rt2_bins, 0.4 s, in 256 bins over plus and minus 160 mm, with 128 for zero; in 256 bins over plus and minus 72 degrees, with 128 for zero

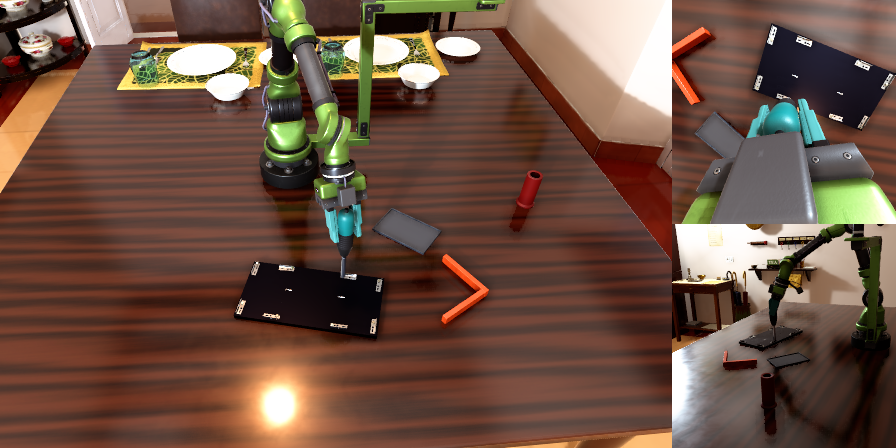R 419 119 156, 32 8 -94, 27 -96 1, 40. Camera 1111 41 865, -71 6 -70, 9 100 0

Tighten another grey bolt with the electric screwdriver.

0 129 124 131 131 129 128 174
